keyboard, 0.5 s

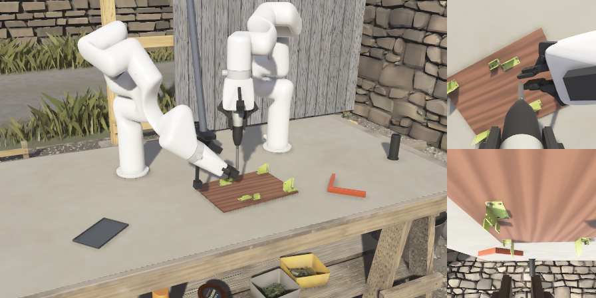R 29 656 1495, 74 58 34, -41 0 91, 16. L 51 485 1508, 0 100 0, -100 0 -4, 34. Camera 765, 0 36 93, 100 -1 0

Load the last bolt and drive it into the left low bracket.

R> a10 r3 s4 k6 q5 l2 L> w1 x14
